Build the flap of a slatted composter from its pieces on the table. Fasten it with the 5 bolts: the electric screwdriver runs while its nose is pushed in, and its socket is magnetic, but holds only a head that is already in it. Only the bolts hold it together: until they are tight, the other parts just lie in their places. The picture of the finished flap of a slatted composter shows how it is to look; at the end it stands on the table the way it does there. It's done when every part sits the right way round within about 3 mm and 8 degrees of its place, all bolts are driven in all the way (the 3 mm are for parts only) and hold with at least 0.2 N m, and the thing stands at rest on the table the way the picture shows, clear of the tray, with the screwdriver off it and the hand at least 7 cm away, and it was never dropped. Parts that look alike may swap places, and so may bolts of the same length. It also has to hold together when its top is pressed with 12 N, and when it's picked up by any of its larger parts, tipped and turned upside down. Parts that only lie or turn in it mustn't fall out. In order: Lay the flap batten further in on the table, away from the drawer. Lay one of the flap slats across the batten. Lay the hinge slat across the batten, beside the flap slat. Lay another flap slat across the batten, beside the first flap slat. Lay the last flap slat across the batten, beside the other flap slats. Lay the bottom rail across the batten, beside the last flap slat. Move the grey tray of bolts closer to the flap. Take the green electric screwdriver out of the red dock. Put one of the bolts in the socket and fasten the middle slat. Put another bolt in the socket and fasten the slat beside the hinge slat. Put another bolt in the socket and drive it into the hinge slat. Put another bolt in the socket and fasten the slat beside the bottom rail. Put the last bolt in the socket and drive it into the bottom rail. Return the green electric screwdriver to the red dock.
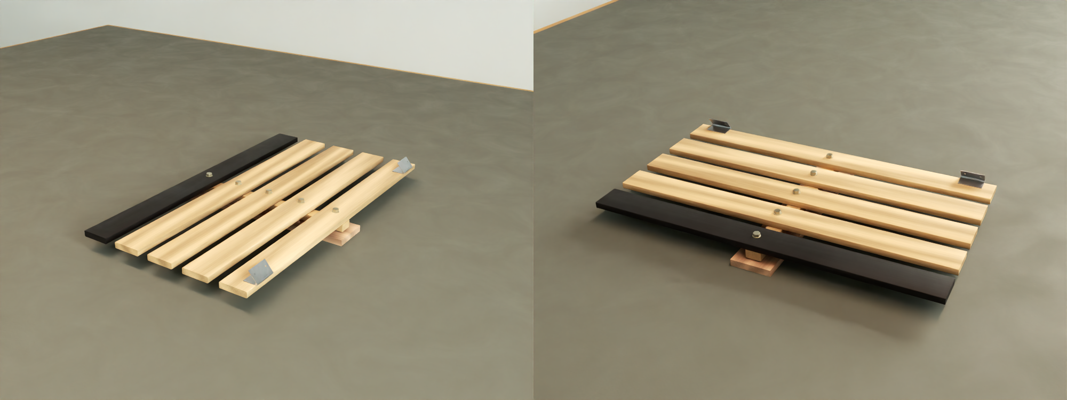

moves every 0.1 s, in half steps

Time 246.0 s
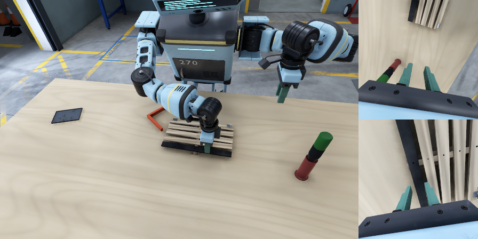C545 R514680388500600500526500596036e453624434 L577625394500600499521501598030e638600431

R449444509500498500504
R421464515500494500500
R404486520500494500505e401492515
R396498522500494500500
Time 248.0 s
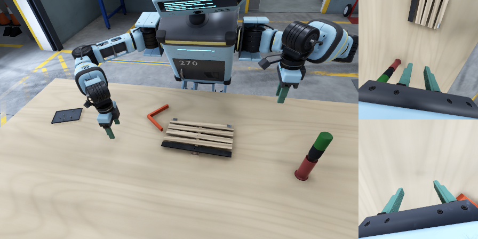C545 R409673414500600499506500600077e378618482 L577624394500600499521501598030e637601430

R406496546500494500504
R409498550502494502500
R409498552502494502504
R412500556500494500500e484486574
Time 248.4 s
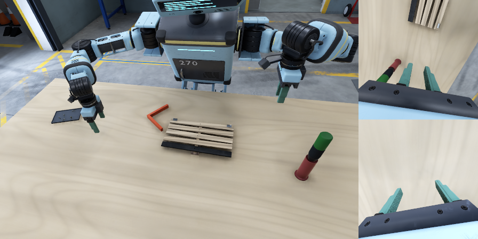C545 R390672425500600500501500600085e373617498 L577625394500600499521501598030e637600431

R412500558500494500505
R413500559500496500500
R413502561500496500504
R414498557500494500500
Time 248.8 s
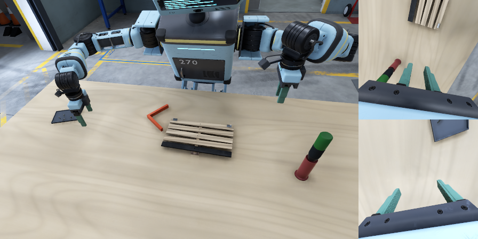C545 R371672438501600500498500600094e371614513 L577625394500600499521500598030e638600431

R414500557500494502504
R412502558500494502500
R413502559500494500505
R415498559500494500500
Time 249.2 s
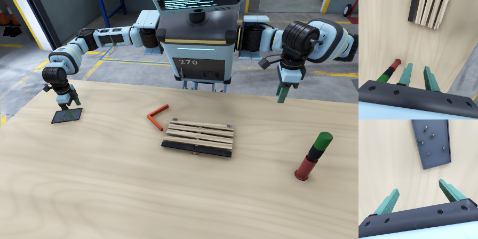C545 R352672450501600500493500600103e371613524 L577624394500600499521501598030e638600431

R414494557500496500503
R418496553500496500500
R425498547500496502500
R441500536500496502500
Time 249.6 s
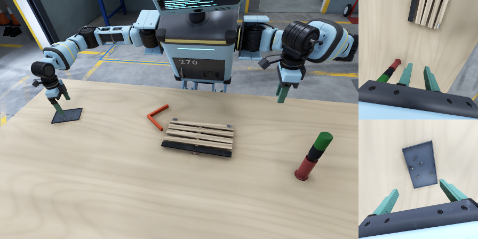C545 R335672461500600500490500599106e371612529 L577624394500600499521501598030e638600431

R462498527
R482500513
hold
hold
hold
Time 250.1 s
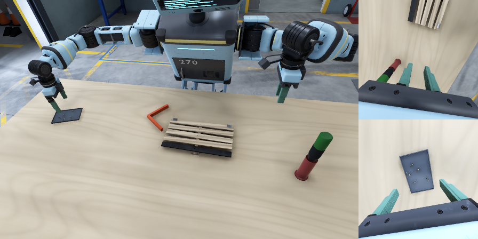C545 R332672464500600500489500599106e372612530 L577624394500600499521501598030e638600431

hold
hold
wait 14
R496514501
R492532499
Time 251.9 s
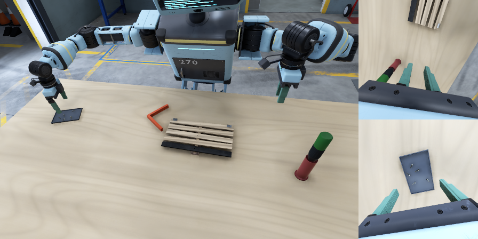C545 R331674464500600500489500599106e372612529 L577624394500600499521501598030e638600431

R490552500
R490564500
R492564501
R494554501
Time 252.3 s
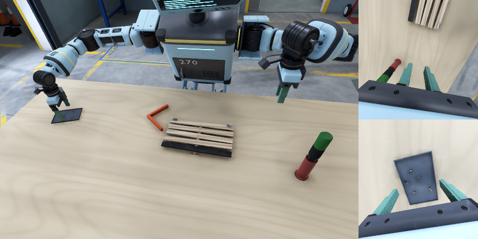C545 R329687463500600500489500599106e371614527 L577624394500600499521501598030e638600431

R496540503
R498528502
R500516500
hold
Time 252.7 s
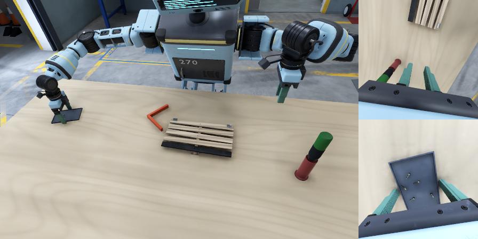C545 R329692464500600500489500599106e371615525 L577624394500600499521501598030e638600431

hold
hold
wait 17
R500500500500500500460
R500500500500500500460
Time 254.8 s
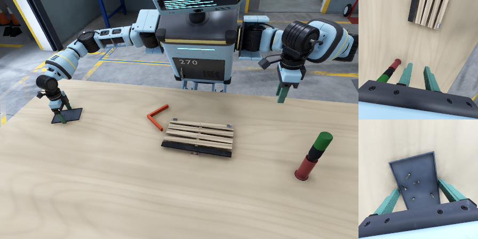C545 R329692464500600500489500599096e371615525 L577624394500600499521501598030e638600431

R500500500500500500460
R500500498500500500490
R500500498500500500490
R500500498500500500490
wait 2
R500488498
R502466500
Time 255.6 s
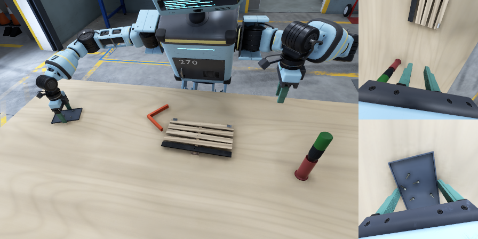C545 R329691464500600501489499599096e371615525 L576625394500600499521500598030e638600431

R500442500
R500422502498500500500
R515426495
R542440485
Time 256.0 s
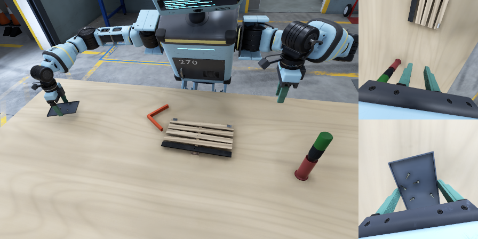C545 R331677463500600500489500599096e371613528 L576624394500600499521501598030e638600431

R569462474
R586480467
R595492462
R593492460
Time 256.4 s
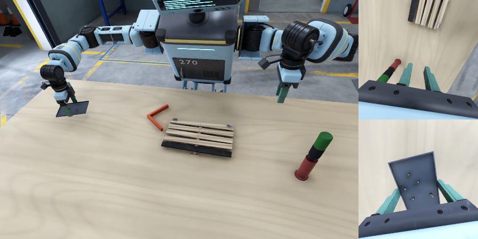C545 R349674456500600500489500599096e372612530 L576624394500600499521501598030e638600431

R593492460
R593496464
R593496464
R589494465
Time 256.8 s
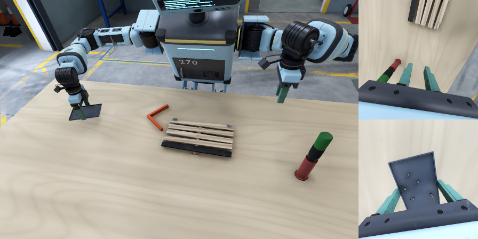C545 R369674448500600500489500599096e371613526 L576624394500600499521501598030e638600431

R587492465
R583494466
R585494465e498508454
R586494467
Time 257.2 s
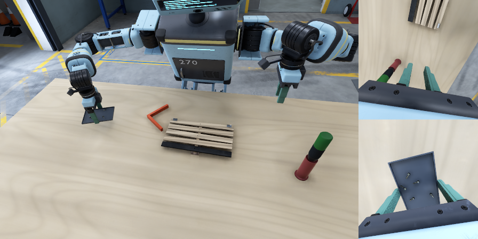C545 R387674441500600500489500599096e371616517 L576625394500600499521500598030e638600431

R584492467
R584494469
R582498470
R582502470
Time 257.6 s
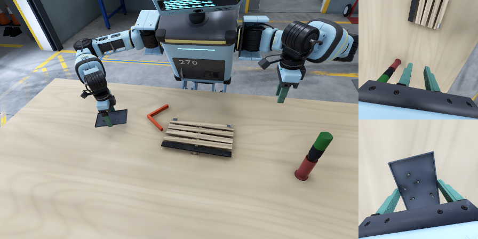C545 R405674434500600500489500599096e372619505 L576624394500600499521501598030e638600431

R567512476e511512447
R542530485
R519542493
R508546499
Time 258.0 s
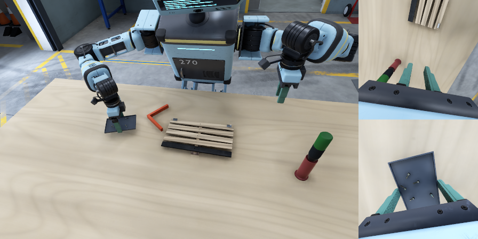C545 R413682431500600500489500599096e374623497 L576625394500600499521501598030e638600431

R502540500
R500534500
R500522498
R500508500
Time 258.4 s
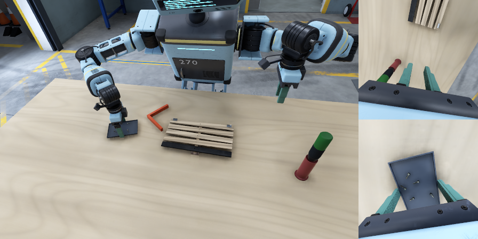C545 R413690431500600500489500599096e374626497 L576625394500600499521501598030e638600431

hold
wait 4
R500496500
R500500500
R502502502
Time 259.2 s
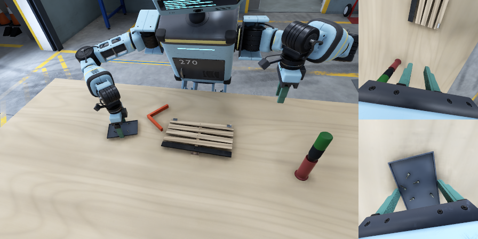C545 R413690431500600500489500599096e374626497 L576625394500600499521501598030e638600431

R502502502
R500500502
R500500500
R502500500
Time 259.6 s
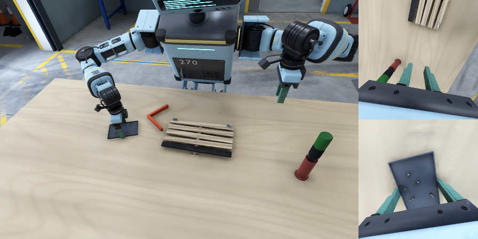C545 R413692431500600500489500599096e375627497 L576624394500600499521501598030e638600431

R502502500
R502504502
R500494500
hold
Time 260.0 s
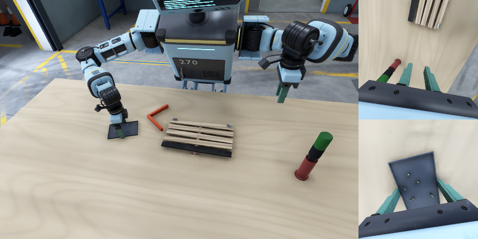C545 R413692431500600500489500599096e375627497 L577625394500600499521501598030e638600431

hold
hold
R502494500
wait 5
R500500502500500500514
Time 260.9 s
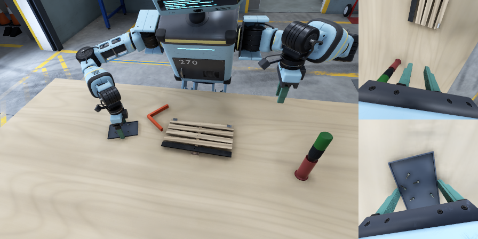C545 R414692431500600500489500599096e375627497 L576625394500600499521501598030e638600431

hold
hold
R500502500
R500498500 L503500495500500500505
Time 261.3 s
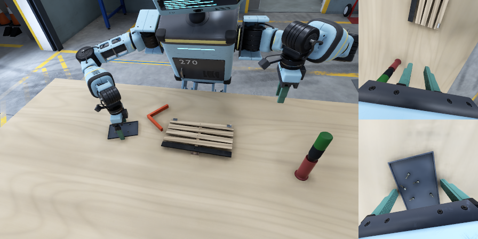C545 R414692431500600500489500599110e375627497 L577625394500600499521501598030e638600431

R502480500 L515498481500502500500
R500460500 L526496461500502500509
R500446500 L537498443e498494498
R498442500 L543500432500502500509
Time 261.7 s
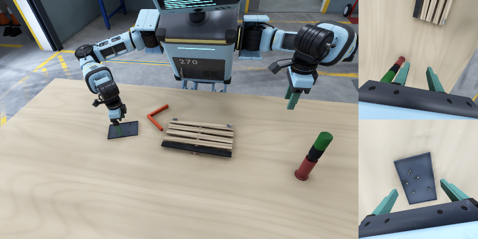C545 R414682431500600500489500599110e374624497 L583624385500600500522500597050e637600430

R498452500 L546500425e491490493
R500468500 L548500423500502498508
R502484500 L546494423
L544494426498502500507
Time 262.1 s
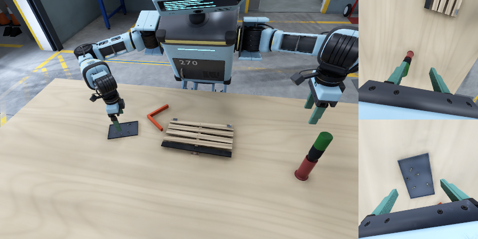C545 R414677431500600500489500599110e374623497 L593623368500600500524500597066e634598428

L543498432
L541500442498502498503
L529500456
L517498469
